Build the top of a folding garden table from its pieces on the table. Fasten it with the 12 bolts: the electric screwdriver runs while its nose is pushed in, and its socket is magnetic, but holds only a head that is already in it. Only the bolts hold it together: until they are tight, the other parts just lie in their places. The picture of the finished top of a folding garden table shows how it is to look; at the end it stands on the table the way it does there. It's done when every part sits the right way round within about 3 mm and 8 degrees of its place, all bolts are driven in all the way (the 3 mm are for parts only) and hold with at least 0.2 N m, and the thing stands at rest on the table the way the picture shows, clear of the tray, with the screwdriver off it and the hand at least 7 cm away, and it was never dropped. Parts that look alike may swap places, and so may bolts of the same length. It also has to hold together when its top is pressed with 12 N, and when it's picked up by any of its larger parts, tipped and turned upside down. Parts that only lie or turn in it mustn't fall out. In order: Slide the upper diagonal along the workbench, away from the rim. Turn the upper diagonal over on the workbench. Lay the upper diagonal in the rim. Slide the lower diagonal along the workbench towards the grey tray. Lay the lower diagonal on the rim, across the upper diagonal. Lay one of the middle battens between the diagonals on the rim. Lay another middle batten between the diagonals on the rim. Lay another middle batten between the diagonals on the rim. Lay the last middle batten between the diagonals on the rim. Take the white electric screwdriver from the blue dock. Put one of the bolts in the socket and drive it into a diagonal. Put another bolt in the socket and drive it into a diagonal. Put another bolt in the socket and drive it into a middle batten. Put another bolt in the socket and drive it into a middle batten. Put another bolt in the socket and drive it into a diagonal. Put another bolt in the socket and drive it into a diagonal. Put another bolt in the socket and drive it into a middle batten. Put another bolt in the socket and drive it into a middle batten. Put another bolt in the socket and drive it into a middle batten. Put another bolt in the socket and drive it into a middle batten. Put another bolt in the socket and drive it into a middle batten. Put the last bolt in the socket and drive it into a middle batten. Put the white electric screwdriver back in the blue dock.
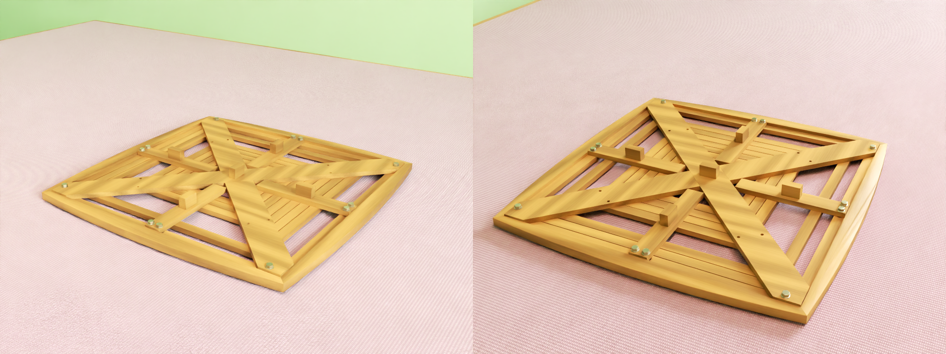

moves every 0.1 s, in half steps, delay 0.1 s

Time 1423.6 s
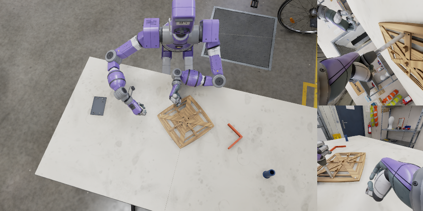C566 R464899418554582519532500405000t517536606i518558608m507544574r490540566e410863503 L525881418556507417583495556000t535436602i520462567m505463566r491465560e591878462

hold
hold
hold
hold
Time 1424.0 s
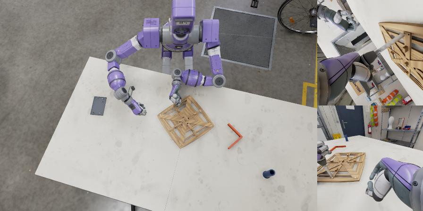C566 R464899418554582519532500405000t517536606i518558608m507544574r490540566e410863503 L525881418556507417583495556000t535436602i520462567m505463566r491465560e591878462

hold
hold
hold
hold
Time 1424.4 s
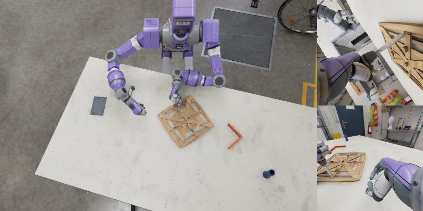C566 R464899418554582519532500405000t517536606i518558608m507544574r490540566e410863503 L525881418556507417583495556000t535436602i520462567m505463566r491465560e591878462

hold
hold
Lr499493494
hold
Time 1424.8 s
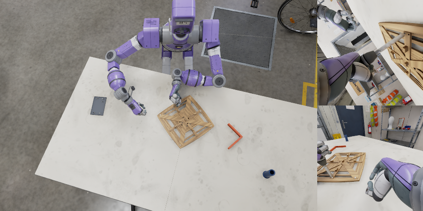C566 R464899418554582519532500405000t517536606i518558608m507544574r490540566e410863503 L525881418556507417583495556000t535436602i520462567m505463566r491465560e591878462

hold
hold
hold
hold
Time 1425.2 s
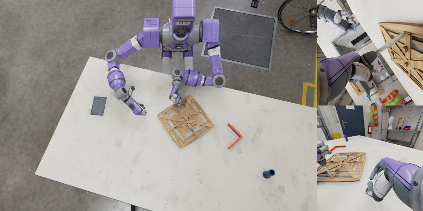C566 R464899418554582519532500405000t517536606i518558608m507544574r490540566e410863503 L525881418556507417583495556000t535436602i520462567m505463566r490465560e591878462

hold
hold
hold
hold
